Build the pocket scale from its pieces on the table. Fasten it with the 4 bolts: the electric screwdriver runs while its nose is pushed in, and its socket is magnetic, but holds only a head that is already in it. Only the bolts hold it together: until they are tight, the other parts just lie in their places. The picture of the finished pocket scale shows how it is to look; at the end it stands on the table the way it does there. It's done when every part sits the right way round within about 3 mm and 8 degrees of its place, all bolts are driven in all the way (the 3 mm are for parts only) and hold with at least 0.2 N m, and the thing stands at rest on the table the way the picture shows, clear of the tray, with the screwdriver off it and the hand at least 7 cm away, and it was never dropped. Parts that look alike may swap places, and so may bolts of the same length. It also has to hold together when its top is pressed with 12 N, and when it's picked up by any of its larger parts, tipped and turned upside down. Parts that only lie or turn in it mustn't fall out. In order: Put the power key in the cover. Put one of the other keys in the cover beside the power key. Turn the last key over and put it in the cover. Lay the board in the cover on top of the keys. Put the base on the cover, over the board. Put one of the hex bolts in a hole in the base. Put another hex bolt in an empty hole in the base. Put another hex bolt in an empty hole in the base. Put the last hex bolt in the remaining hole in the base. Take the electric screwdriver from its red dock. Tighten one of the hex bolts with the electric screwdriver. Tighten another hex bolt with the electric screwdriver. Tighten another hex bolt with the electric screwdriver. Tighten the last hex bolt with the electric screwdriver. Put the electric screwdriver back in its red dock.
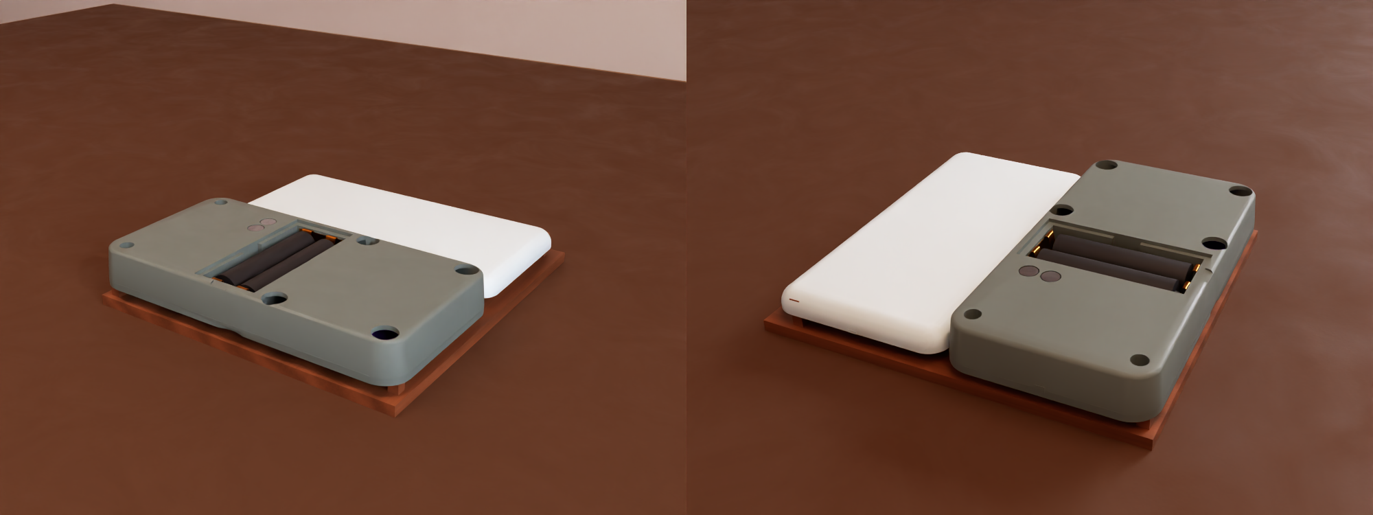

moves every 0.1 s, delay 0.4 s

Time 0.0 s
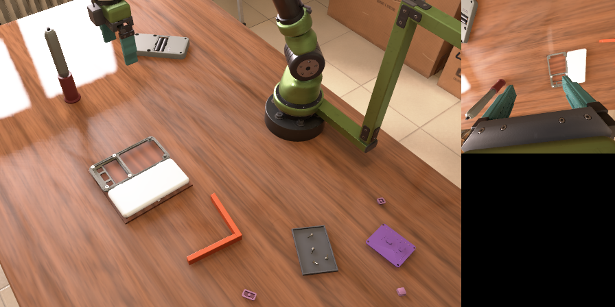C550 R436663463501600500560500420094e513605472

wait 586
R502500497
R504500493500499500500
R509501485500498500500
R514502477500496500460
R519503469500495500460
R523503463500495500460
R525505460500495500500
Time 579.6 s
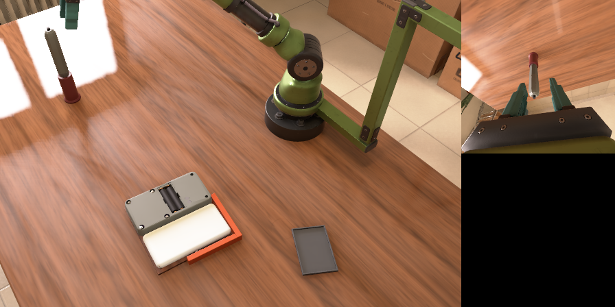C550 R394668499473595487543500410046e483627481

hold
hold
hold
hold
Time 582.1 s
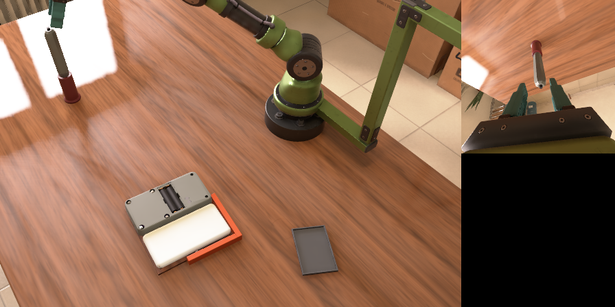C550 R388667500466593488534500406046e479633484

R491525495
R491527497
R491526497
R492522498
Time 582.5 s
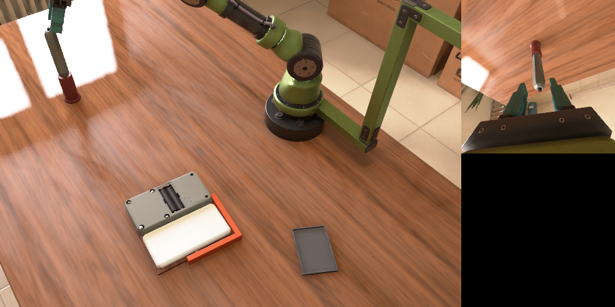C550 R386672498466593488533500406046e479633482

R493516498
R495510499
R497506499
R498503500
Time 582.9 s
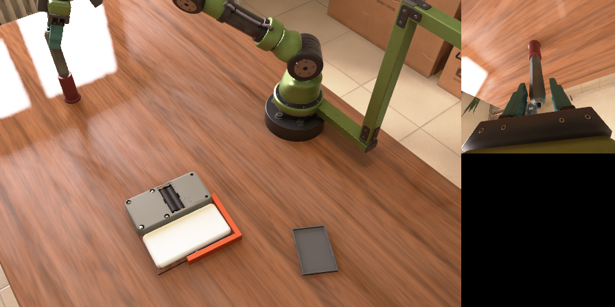C550 R383682497466593488533500406046e477637481

hold
hold
hold
hold
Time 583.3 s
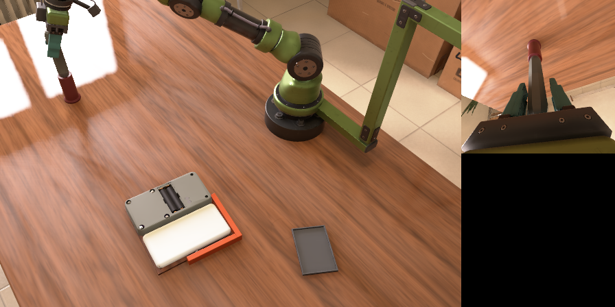C550 R381688496466593488533500406046e475640481

R500500500500500500460
R500500500500500500460
R500500500500500500460
hold
R500500500500500500460
R500500500500500500490
R500500500500500500490
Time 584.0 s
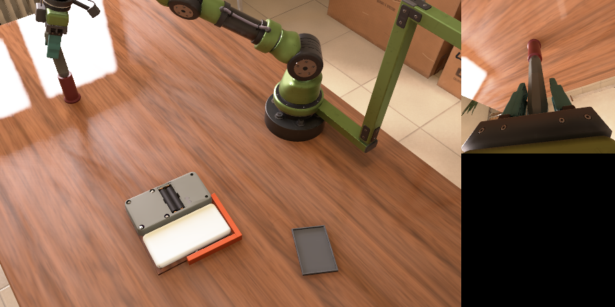C550 R380688496466593488533500406046e475640481

R500500500500500500490
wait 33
R501499500
R501497500
R502492500500500501500
R503485500
R504479499501500502500
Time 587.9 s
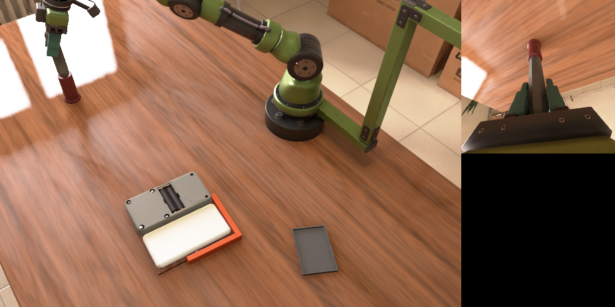C550 R380688496466593488533500406034e475640481

R505474500501500503500
R506472499501499504500
R508472499501499505500
R511474497501499506500
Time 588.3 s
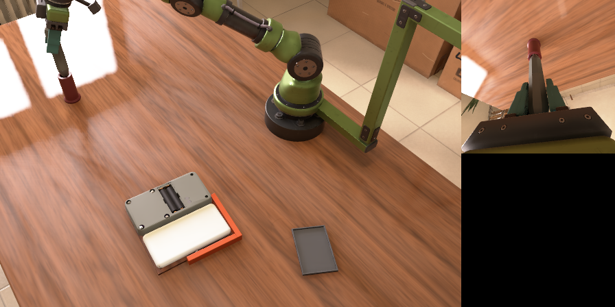C550 R381684496465593488533501406034e476638481

R515476494501497507500
R518481487501494507500
R522486480501490505500
R524492471500487502500
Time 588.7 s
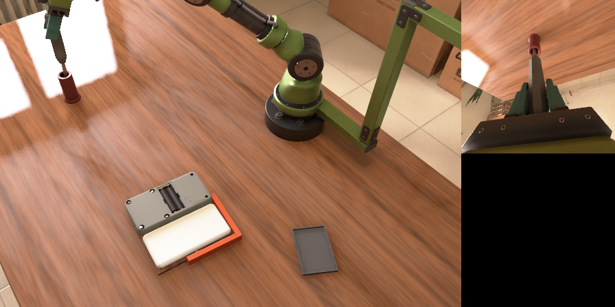C550 R384673496459590490534505406034e481630479

R524495467500484500500e521484492
R524498463500482498500
R525499462500482497500
R526499462500482498500
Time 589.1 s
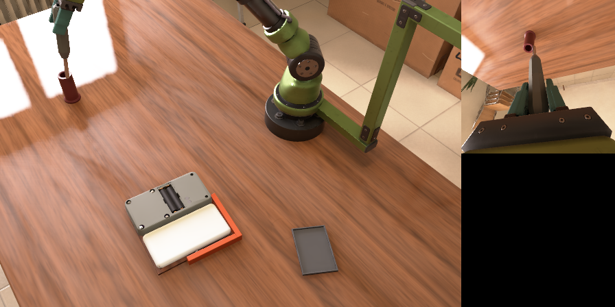C550 R392666489452587486543509410034e493617475

R526499463500481498500
R525499463500481498500
R525499463501482498500
R526499463501482498500
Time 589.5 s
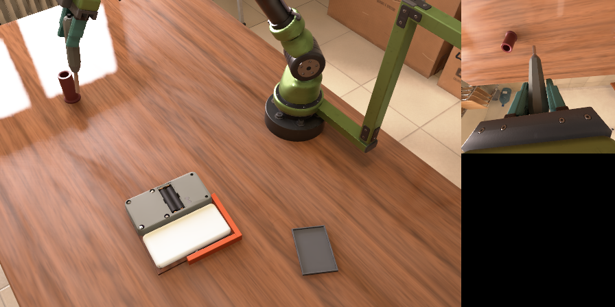C550 R404665471460588473567508427034e504609472

R526500462501481498500
R526500463501481498500
R526501462501481498500
R525501463501482498500
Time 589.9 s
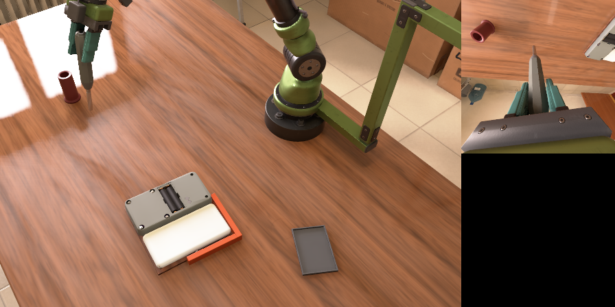C550 R416665455471589465585507448034e510606470

R524501464501482498500
R524501465501482499500
R526501464501481499500
R527501464502481499500
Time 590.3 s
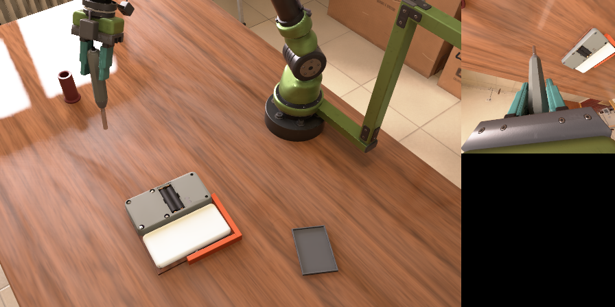C550 R427666439484590460596505474034e513605468

R526501464502482499500
R525501465501482499500
R525500465501481499500
R526499465502481500500
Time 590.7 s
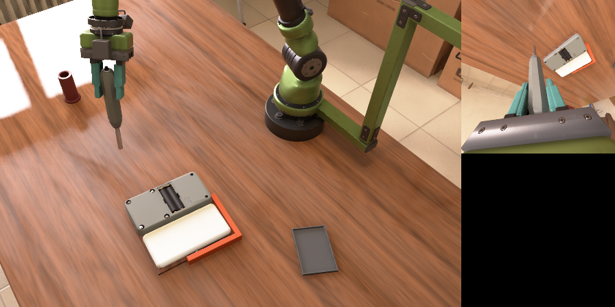C550 R438667424497592460600503501034e515605466

R526500466502482500500
R525501466502482499500
R524501466502482500500
R523503468501483500500
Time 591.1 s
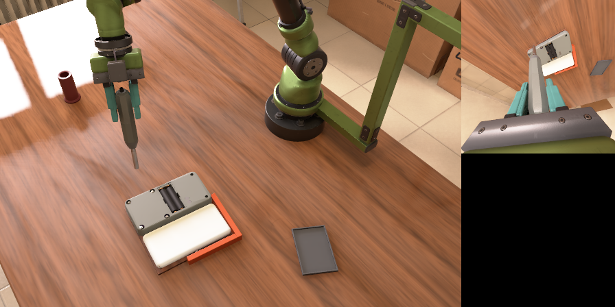C550 R448667411508592462597502525034e515605463

R520506473501485500500
R515509479501489500500
R510513486500492500500
R505515493500496500500e499503492
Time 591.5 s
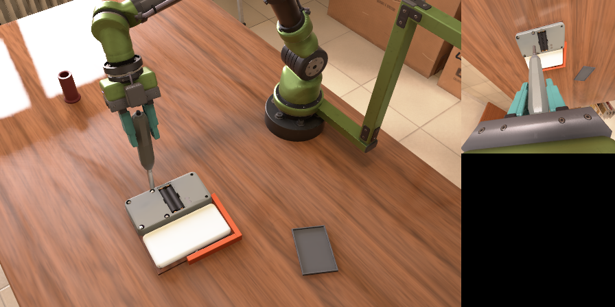C550 R459668396517594469587501550034e514607458

R502515497
R501513499
R500509501500500500500
R499504501
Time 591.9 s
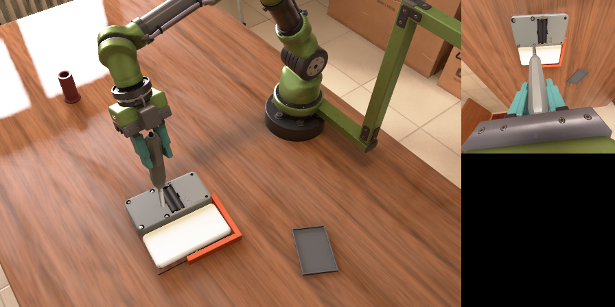C550 R464673389522594473578500563034e512609454

hold
hold
R500499500
hold
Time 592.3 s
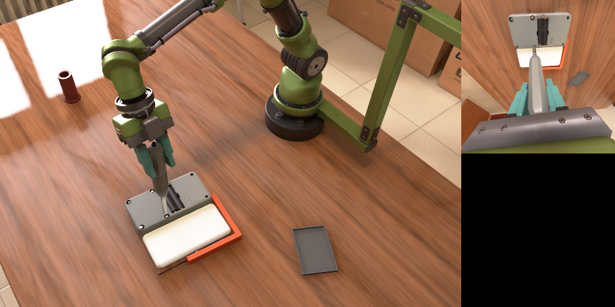C550 R465678388522594473578500563034e512609452

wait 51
R500500500
hold
R501501499
R501502499
R501502499
R500501500500500499500
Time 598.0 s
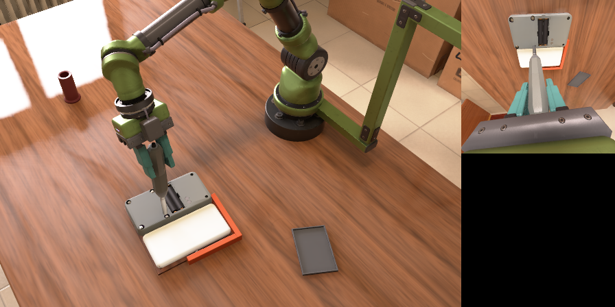C550 R465678388522594473578500563034e511610452

R500500500
hold
hold
hold
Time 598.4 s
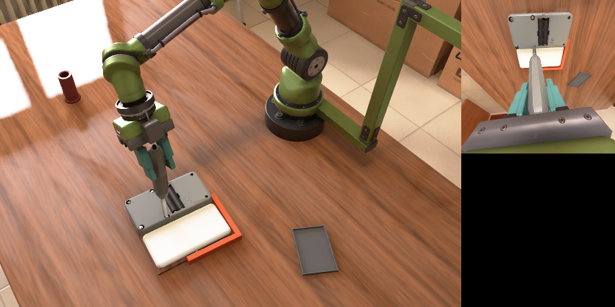C550 R465679388522594473577500563034e511610452

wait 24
R500500500
R500501500
R500502500
R500502500
R500502500
R500501500
R501502500
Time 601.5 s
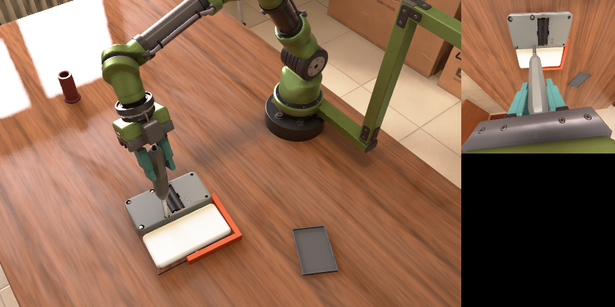C550 R465680388523594473577500563034e511610452

hold
hold
hold
R500502500
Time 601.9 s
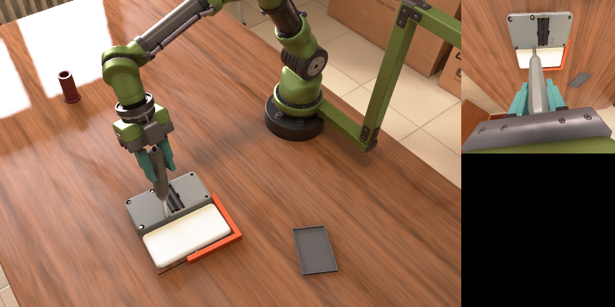C550 R465681388522594473578500563034e511610452

hold
hold
hold
hold
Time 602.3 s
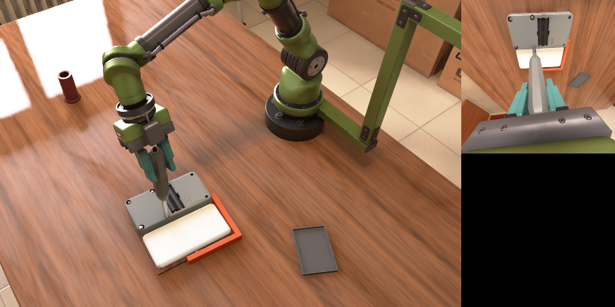C550 R465681388522594473578500563034e511610452

hold
hold
hold
hold
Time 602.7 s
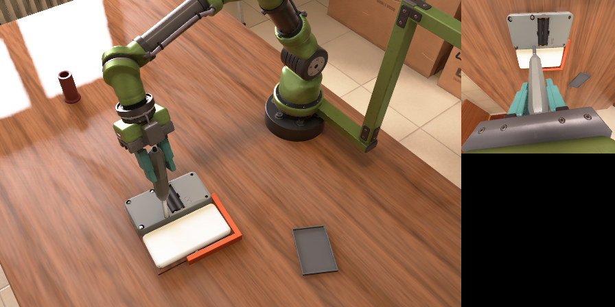C550 R465681388522594473578500563034e511610452

hold
hold
R501501500
R501501499
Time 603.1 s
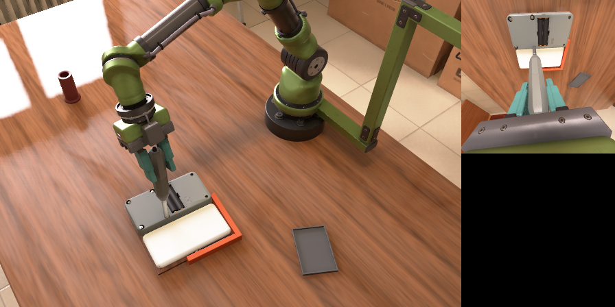C550 R465681388522594473578500563034e511610452

R502501499
R502501500
R501500502
R500500503
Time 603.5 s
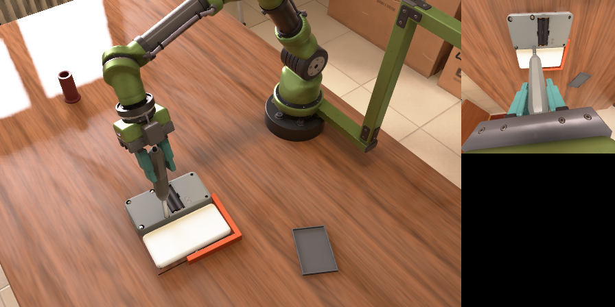C550 R465681388522594473578500563034e511610452

R499500503
R498500502
R497500501
R497500499
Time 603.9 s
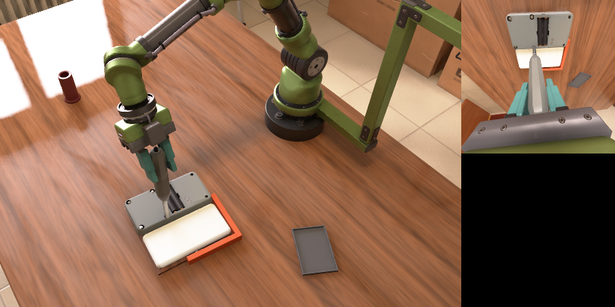C550 R465681388522593472578500563034e511609452

R497500498
R499500497
R500500497
R501500498
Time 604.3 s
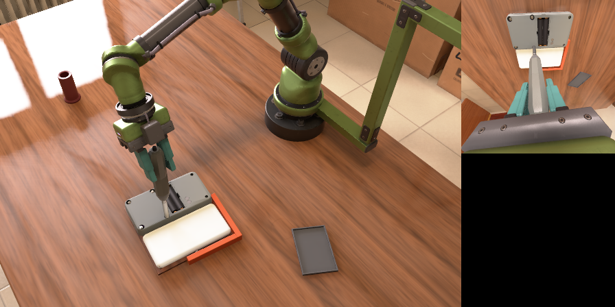C550 R465681388523593472578500563034e510610452

R502500498
R502500499
R502500500
R501500501
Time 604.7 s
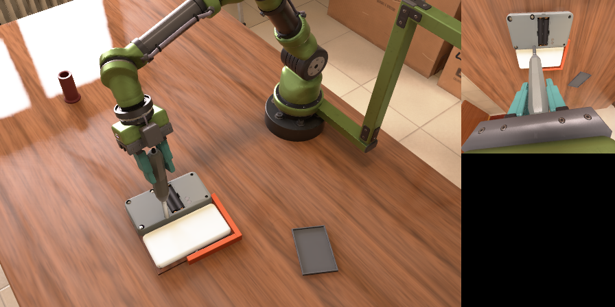C550 R465681387523594474578498563034e510611451

R500500502
hold
R499500501
hold
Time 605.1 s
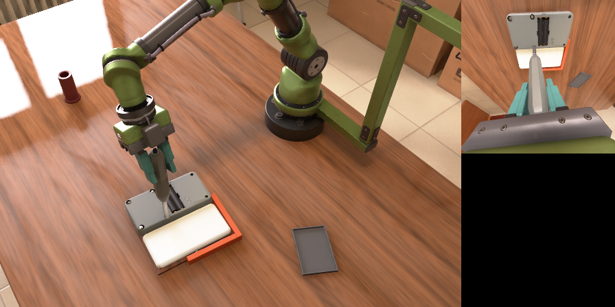C550 R465681387522594473578500563034e511610451

hold
hold
hold
hold
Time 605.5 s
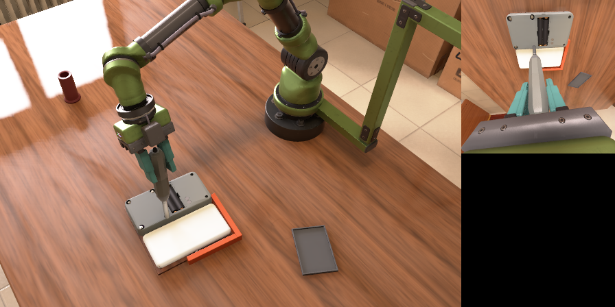C550 R465681388523594473577500563034e511610452

hold
hold
hold
hold
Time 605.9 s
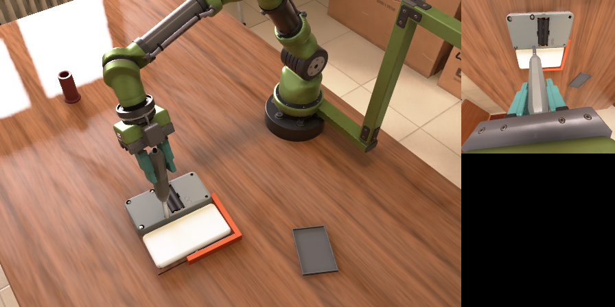C550 R465682388523593473578500563034e511610452

hold
hold
hold
R500499500
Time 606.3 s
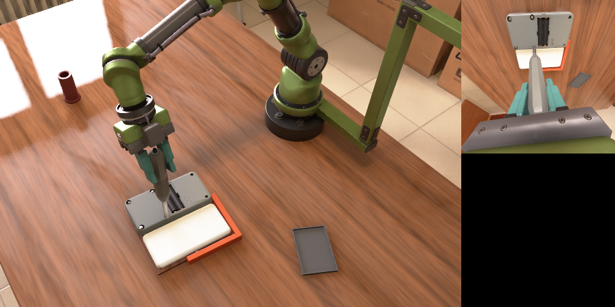C550 R465682388523594473578500563034e511610452

hold
R500500500
R500501501
hold
